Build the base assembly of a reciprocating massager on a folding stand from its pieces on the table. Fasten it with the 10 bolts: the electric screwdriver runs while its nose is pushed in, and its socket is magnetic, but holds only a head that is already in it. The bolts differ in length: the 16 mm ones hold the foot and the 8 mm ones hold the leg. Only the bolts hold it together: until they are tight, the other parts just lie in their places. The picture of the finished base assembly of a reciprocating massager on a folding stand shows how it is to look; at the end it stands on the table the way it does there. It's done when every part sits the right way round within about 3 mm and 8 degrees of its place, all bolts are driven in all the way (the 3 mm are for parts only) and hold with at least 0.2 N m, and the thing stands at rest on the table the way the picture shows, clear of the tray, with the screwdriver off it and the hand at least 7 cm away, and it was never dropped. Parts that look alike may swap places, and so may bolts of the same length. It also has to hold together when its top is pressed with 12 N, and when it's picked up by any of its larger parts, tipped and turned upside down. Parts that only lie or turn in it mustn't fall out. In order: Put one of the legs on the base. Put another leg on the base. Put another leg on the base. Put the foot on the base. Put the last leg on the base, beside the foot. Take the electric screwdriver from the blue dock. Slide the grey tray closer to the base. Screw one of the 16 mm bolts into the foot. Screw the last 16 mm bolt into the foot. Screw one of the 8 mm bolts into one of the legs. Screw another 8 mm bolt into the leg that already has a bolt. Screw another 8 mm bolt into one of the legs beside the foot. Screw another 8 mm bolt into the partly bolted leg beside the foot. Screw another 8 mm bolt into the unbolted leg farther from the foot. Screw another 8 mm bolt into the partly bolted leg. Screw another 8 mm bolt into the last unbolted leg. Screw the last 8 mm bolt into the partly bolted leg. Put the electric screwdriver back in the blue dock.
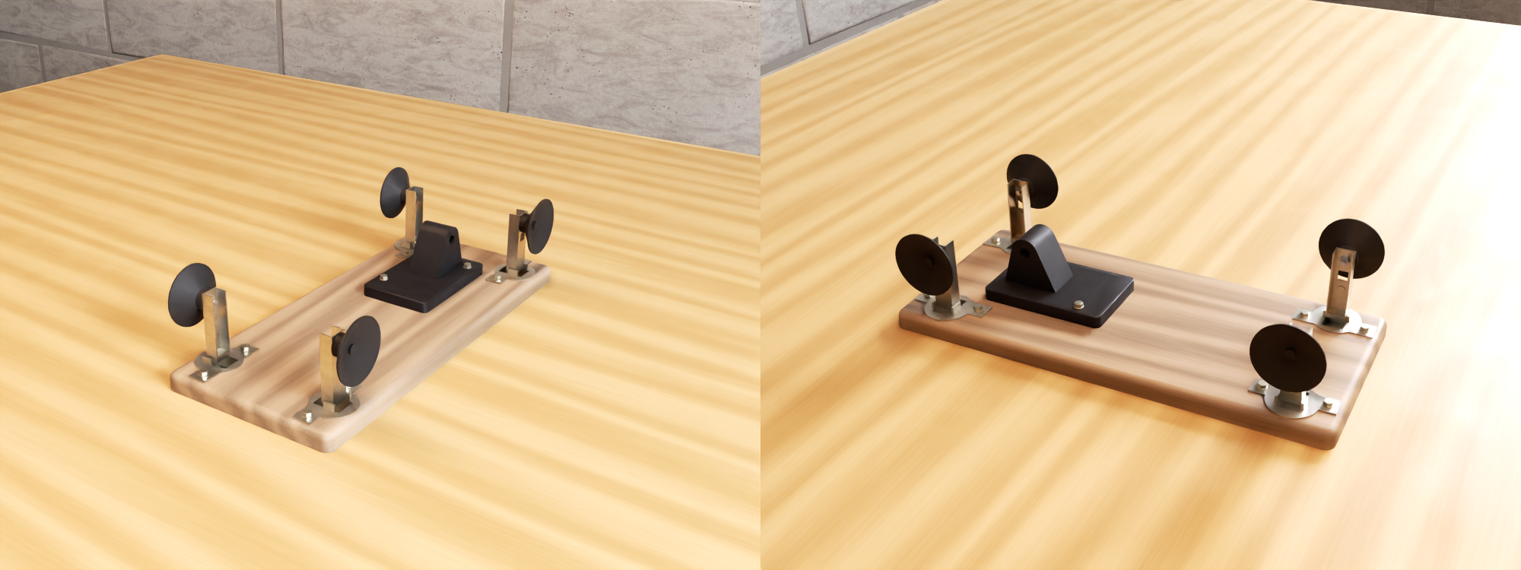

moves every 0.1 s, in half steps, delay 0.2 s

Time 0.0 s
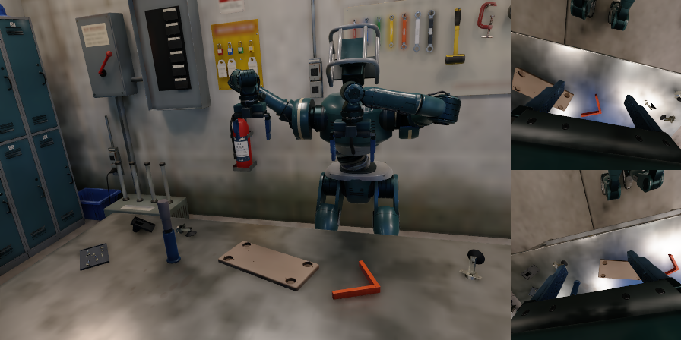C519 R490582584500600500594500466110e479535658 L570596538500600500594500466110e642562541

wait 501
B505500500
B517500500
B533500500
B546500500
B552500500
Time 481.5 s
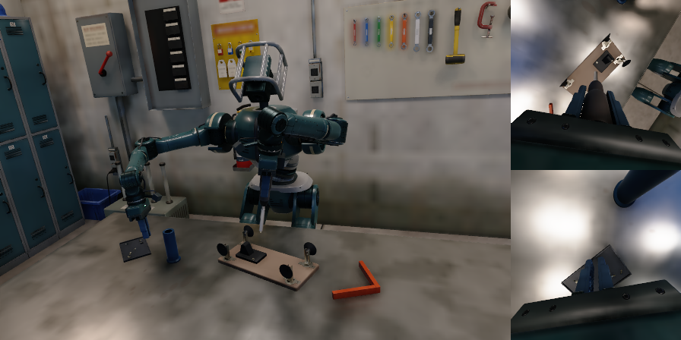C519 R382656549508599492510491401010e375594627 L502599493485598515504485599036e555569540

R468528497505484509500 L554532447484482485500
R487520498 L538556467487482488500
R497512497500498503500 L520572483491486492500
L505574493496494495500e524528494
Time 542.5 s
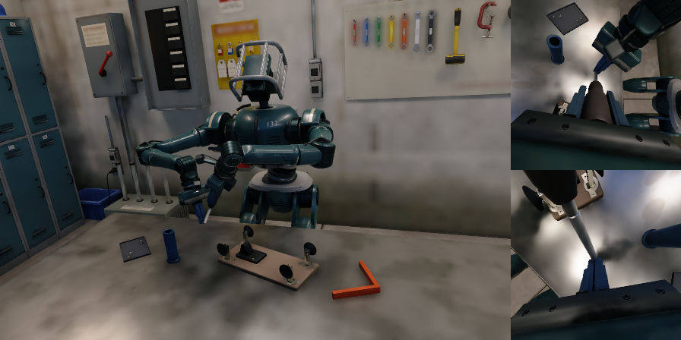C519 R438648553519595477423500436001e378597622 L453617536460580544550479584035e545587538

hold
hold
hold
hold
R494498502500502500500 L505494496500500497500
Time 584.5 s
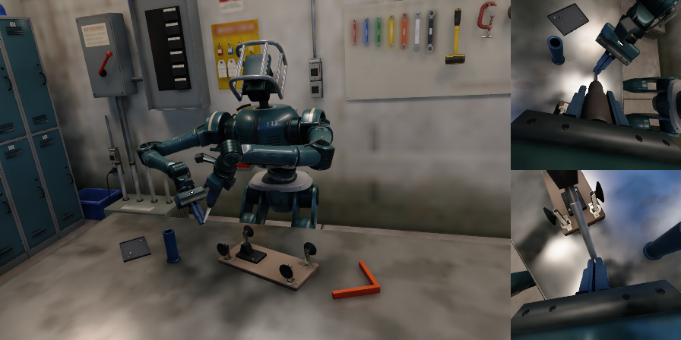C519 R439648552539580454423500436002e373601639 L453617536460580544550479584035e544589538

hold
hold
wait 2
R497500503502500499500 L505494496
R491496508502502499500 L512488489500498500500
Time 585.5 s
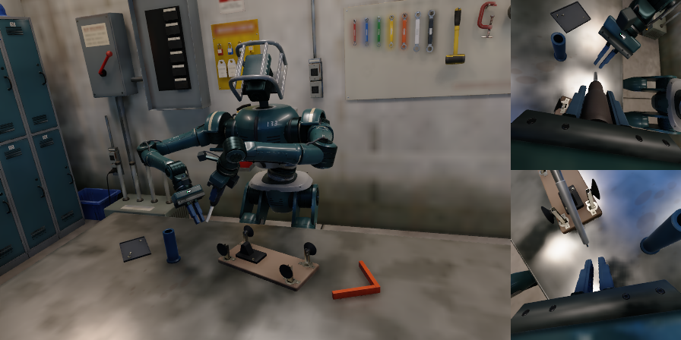C519 R435647554538581454421503439014e372600641 L457614533461582542547479586035e546588538

R409512508537548497500 L587474453491482478500
R404516509538552498500 L588476452491482478500
R399520512538554501500 L591478452490480480500
R399518512535554504503 L592478454490480480500
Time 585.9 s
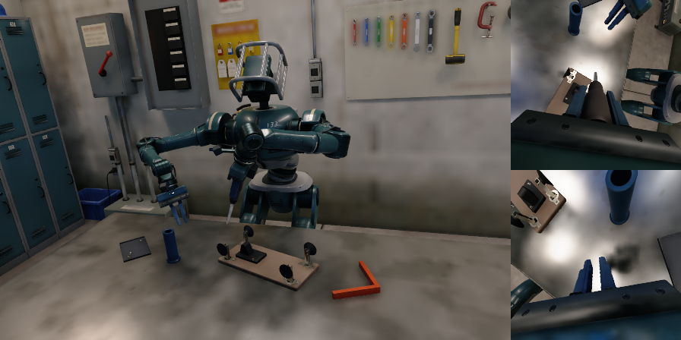C519 R416649557527590466406517470014e371597645 L476608523469589532532478592035e557580538

R400518513532556506500 L592478451490480480500
R401520512532556509495e503490482 L591478449488480481500
R403522511529556512500 L593478448487478482500
R407522510525554513500 L595478448487478482500
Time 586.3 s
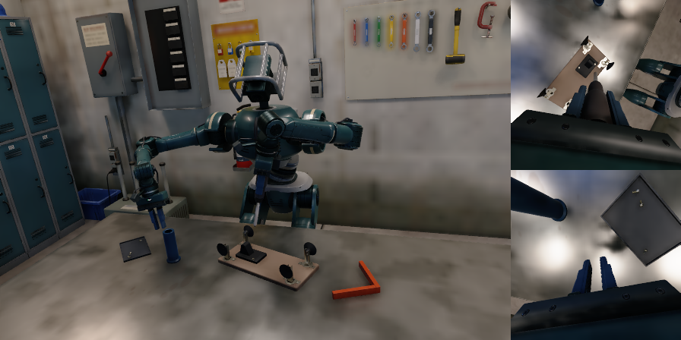C519 R394654560514597482403517516017e371596644 L496604512479596521514482597035e567575540

R420524509521546511500 L595478448487478482500
R442526506515534511500 L591480452485478483500e536474516
R466526503509520508500 L580494461487480485500e537476518
R486520502 L563514471489484488500
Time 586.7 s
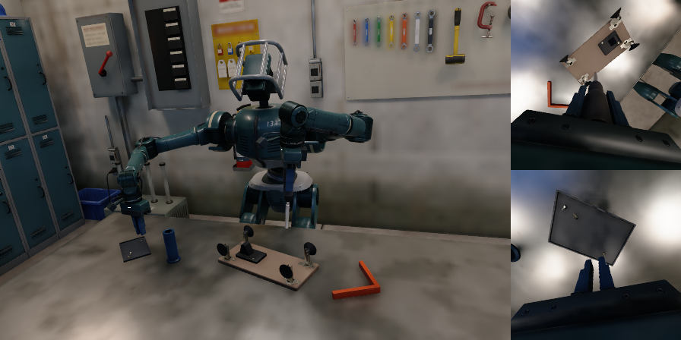C519 R374660562501600498416502555012e372596638 L520599500491599507493493599035e578569544

R497512500 L538538483492488491500
L515558492495492494500
L503566500
L500562506
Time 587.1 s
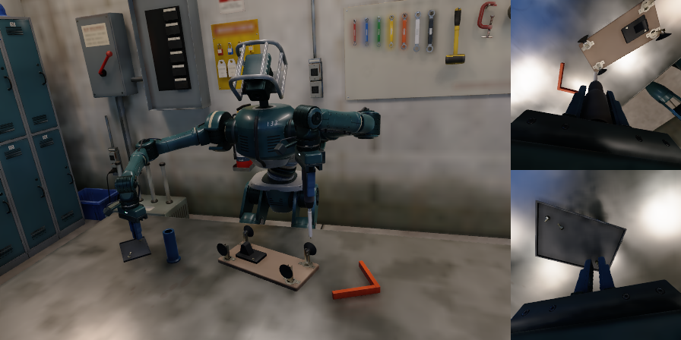C519 R372662562500600500418499557012e373596637 L529605495497600500484499599035e583569545

L501556504
L500554500
R498500501500502500500 L502548499
L503532500
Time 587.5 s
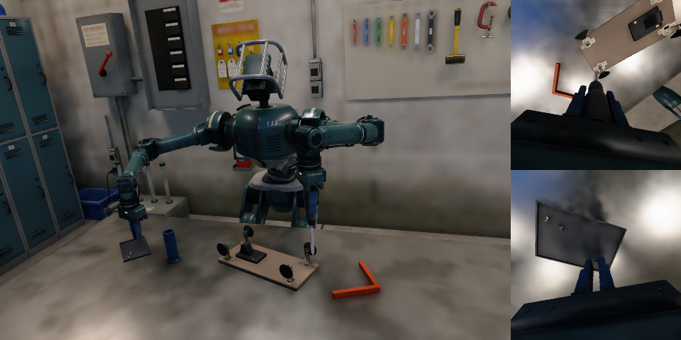C519 R372662562499600500418499557012e373597637 L529619496498600500483500599035e586575545

R500500500 L501516502
hold
L500500500
hold
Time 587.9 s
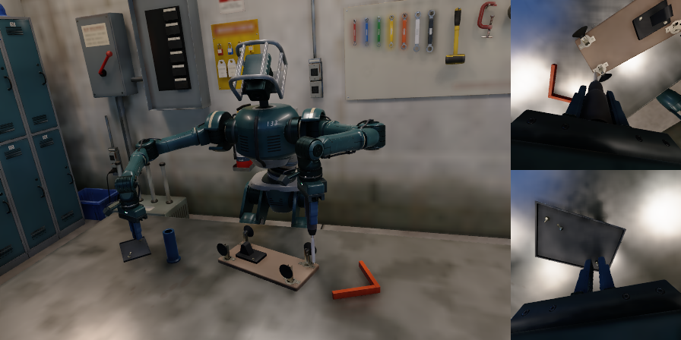C519 R372662562499600500419499558012e373596637 L529625496498600500483500599035e587578545

hold
hold
hold
hold
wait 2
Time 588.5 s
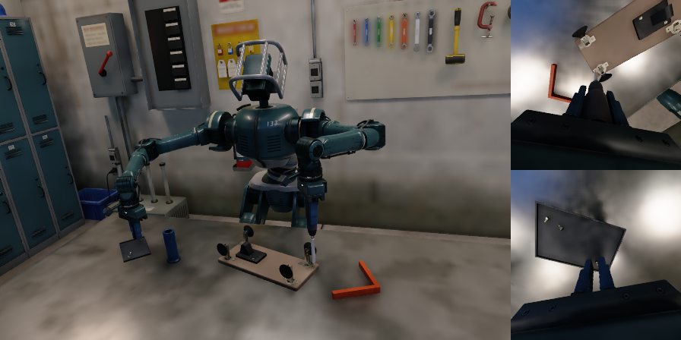C519 R372663562499600500419499558012e373597637 L530625496498600500483500599035e587579545

hold
hold
hold
hold
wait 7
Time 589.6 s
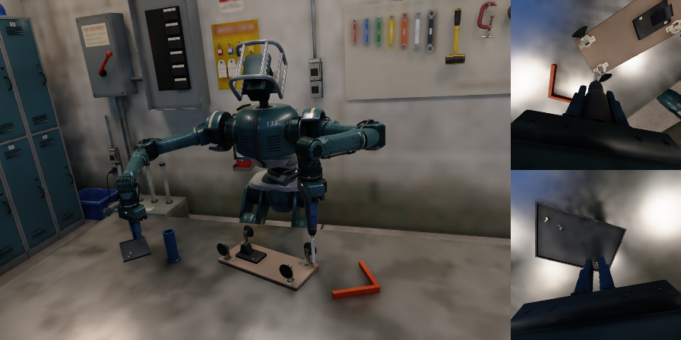C519 R372663562499600500419499558012e373597637 L529625496498600500483500599035e587578545

hold
hold
hold
hold
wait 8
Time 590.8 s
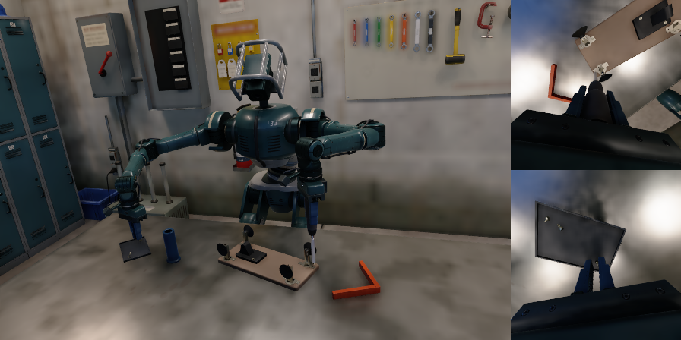C519 R372663562499600500419499558012e373597637 L529625496498600500483500599035e587578545

hold
hold
hold
hold
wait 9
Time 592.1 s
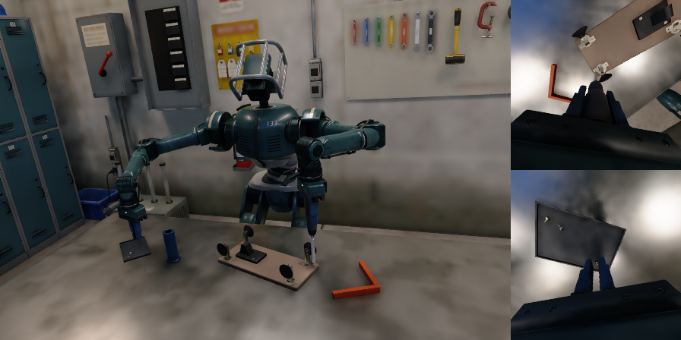C519 R372663562499600500419499558012e373597637 L529625496498600500483500599035e587578545

hold
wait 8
R500502500 L497498500
R500504500500498500500 L492498497
R500508500 L492500497
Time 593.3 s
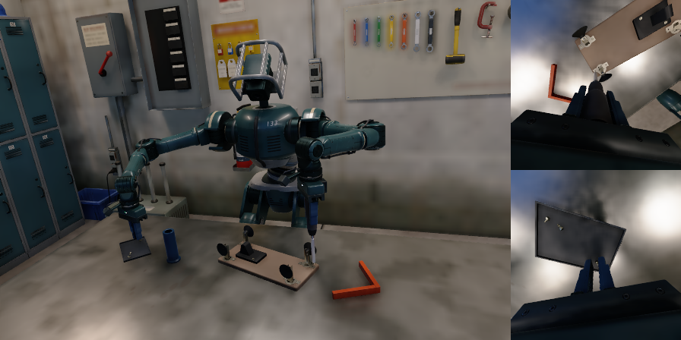C519 R372663562499600500419499558012e373597637 L529625496498600500483500599035e587578545

R500510500 L496502498
R498512501 L500502500e501494502
R498512501 L500502500
R500510500 L500502500
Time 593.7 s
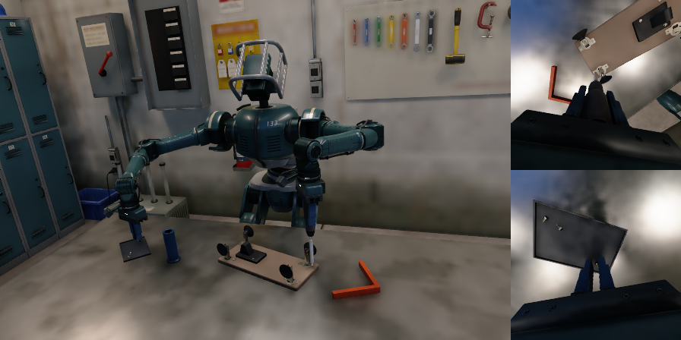C519 R372664562499600500418499557012e373597636 L528626495498600500483500599035e586579545

R501508502 L501504502
L501504502
R501502502 L503502500
hold
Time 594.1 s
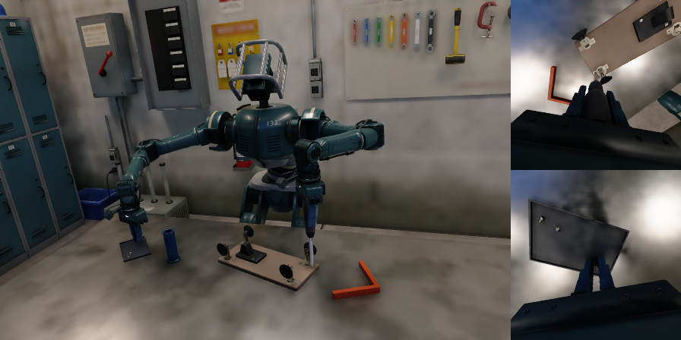C519 R372666562499600500418499557012e373598636 L528627495498600500483500599035e586578545

hold
hold
R500500500500500500496
hold
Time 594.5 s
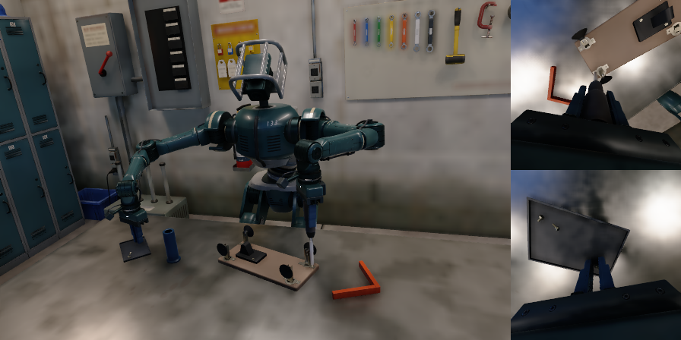C519 R372667562499600500418499557012e373598636 L528627495497600500483500599035e587578545

hold
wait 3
R497500500
R496500498
R495500497
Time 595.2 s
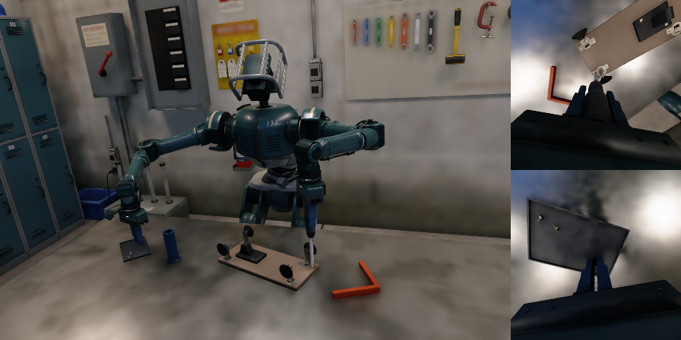C519 R372667562499600500418499557007e373598636 L528627495497600500483500599035e587578545

R492502494
R489502494
R490502495
hold
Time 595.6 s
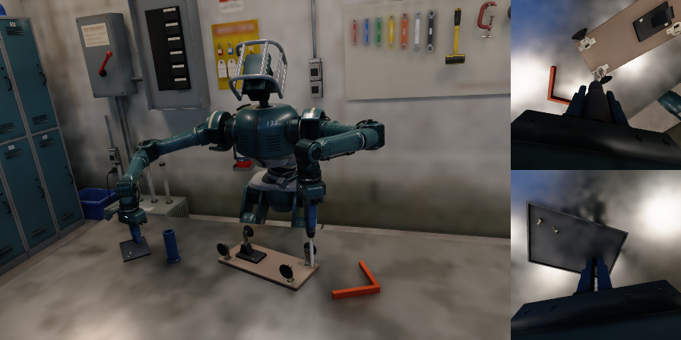C519 R370667562499600500418499557007e373598636 L528627495497600500483500599035e587578545

hold
R500500500500500500504
hold
hold
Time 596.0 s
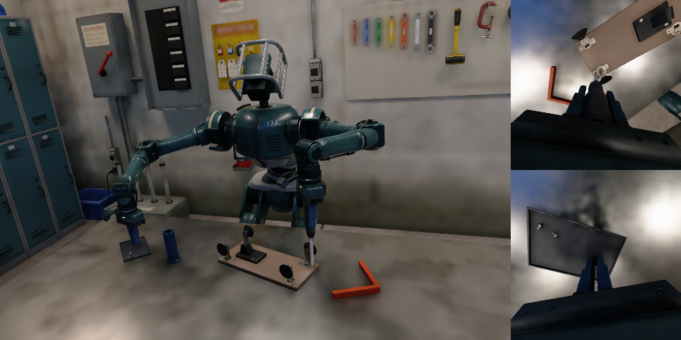C519 R369667561499600500418499557007e373598635 L528627495497600500483500599035e587578545

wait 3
R499498498
R499494498
R501490502
R505486506
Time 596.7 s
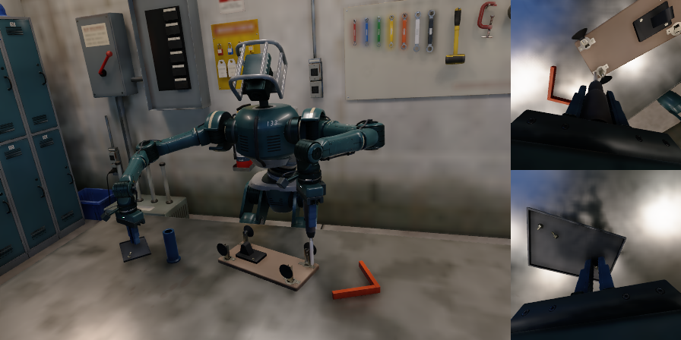C519 R369667561499600500418499557011e373598635 L528627495497600500483500599035e587578545

R508486512
R510488515
R510492515
R509496511
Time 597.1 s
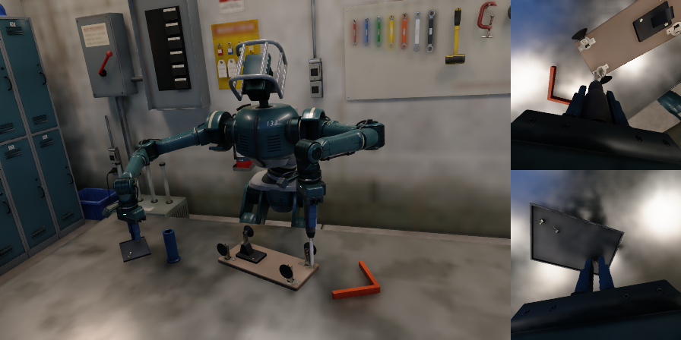C519 R371663563499600500418499557011e373597638 L528627495497600500483500599035e587578545

R505498506
hold
hold
R500500500500500500503
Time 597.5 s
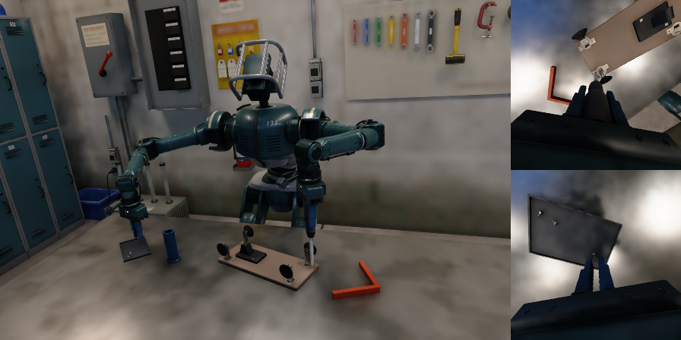C519 R372663565499600500418499557011e372596639 L528627495497600500483500599035e587578545

hold
hold
R500502500500500500496
hold
R500500500
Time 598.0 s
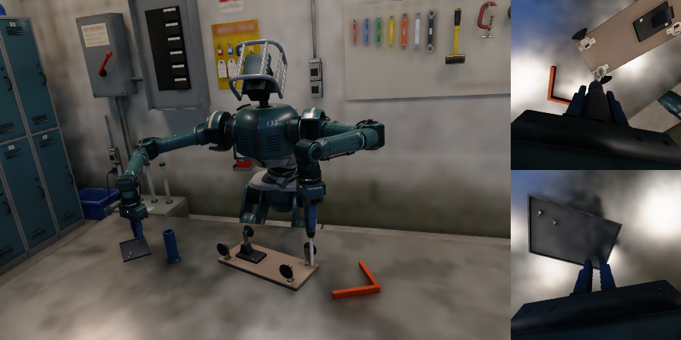C519 R372663565499600500418499557014e372596639 L528627495497600500483500599035e587578545

hold
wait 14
R502504499 L503500500
R502508499 L504498499
R503512500 L504500499
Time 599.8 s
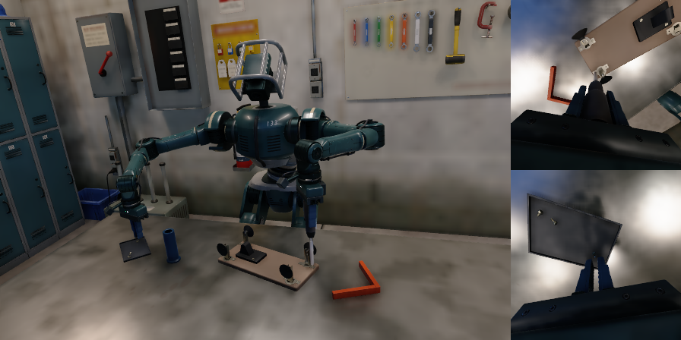C519 R372663565499600500418500557010e372597639 L528627495497600500483500599035e587578545

R501514502 L504498499
R500514500
R500512500 L502500499499500498500
L497502500
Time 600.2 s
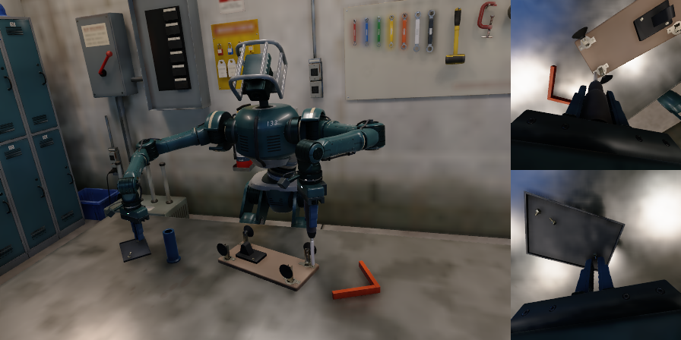C519 R372665565499600500418500557010e372597639 L529627495497600500483500599035e587578545

R500504500 L496502501
hold
L498498501
R498500501500500500491
